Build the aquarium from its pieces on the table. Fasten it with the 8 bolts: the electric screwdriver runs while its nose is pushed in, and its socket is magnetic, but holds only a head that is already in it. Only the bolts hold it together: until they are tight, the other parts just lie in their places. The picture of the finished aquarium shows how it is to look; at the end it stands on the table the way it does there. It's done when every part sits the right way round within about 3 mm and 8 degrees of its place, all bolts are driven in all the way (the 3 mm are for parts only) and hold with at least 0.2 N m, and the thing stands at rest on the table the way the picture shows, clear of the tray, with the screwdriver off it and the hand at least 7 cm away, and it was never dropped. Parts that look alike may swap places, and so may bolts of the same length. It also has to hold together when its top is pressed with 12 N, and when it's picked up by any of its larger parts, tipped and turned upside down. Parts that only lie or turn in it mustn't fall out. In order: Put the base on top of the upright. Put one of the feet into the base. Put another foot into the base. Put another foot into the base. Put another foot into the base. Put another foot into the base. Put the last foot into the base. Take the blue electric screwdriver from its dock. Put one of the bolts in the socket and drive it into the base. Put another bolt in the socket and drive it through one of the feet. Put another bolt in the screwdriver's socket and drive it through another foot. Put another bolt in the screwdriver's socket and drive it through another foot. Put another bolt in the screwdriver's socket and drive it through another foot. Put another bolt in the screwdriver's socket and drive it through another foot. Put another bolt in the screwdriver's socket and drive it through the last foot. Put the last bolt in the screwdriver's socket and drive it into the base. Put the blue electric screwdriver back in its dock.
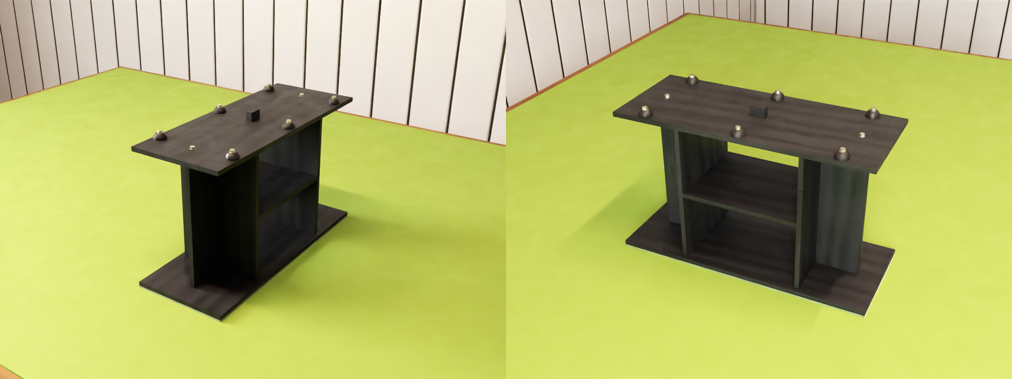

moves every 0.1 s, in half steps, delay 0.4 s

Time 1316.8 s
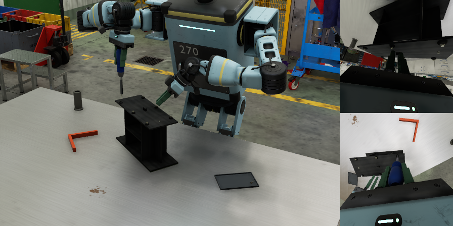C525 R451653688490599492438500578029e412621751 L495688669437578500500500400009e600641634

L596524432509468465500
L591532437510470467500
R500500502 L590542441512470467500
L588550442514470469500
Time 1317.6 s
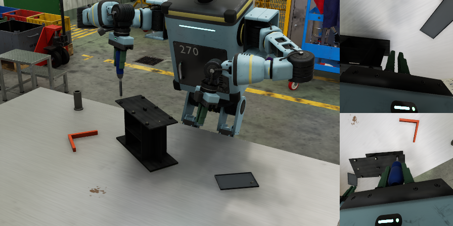C525 R451654688489599492438500578029e412619753 L535697640484598492544500410009e622635636

L583556447521470473500
L583552447522472475500
L581552447524472477500
L576554450522472479500e481520498
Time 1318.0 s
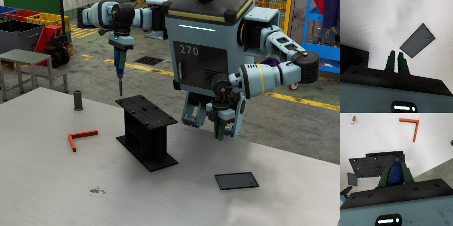C525 R451654688489599492438500578029e412619753 L553709628505600505563500422009e625637638

L568562454521474484500
L552562463516480489500
L529556480509490492500
L509542494
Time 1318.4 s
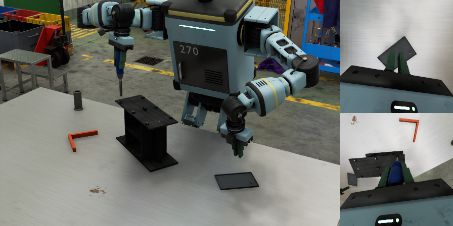C525 R451654688489599492438500578029e412619753 L571720617520595525578500438009e623642638

R500498500 L500530500500500500500
L500520500
L500514498
L500508500
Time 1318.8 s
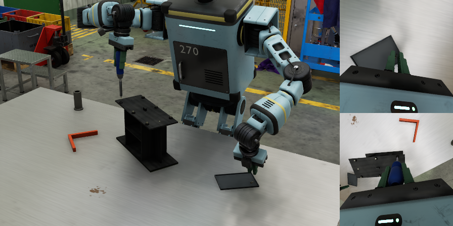C525 R451654688489599492438500578029e412619753 L580733611523590537585500448009e617648638

L500504500
L500502500
hold
hold
